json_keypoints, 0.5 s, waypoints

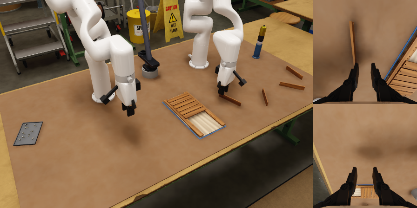R 432 -346 192, 0 0 -100, -100 -2 0, 36. L 429 196 82, 0 -1 -100, 28 -96 1, 28. Camera 1214 -668 900, -67 39 -64, 51 86 -1
{"right": {"points": [431.9, -345.5, 312.4, 460.2, -345.0, 192.5, 404.2, -346.0, 192.4]}, "left": {"points": [428.1, 196.9, 202.3, 435.5, 172.7, 82.5, 421.9, 219.0, 82.0]}}

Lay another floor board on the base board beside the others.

{"right": {"points": [432.0, -345.3, 312.5, 460.3, -344.8, 192.5, 404.3, -345.8, 192.4]}, "left": {"points": [412.5, 226.7, 156.8, 418.1, 207.3, 37.0, 407.3, 244.0, 36.7]}}
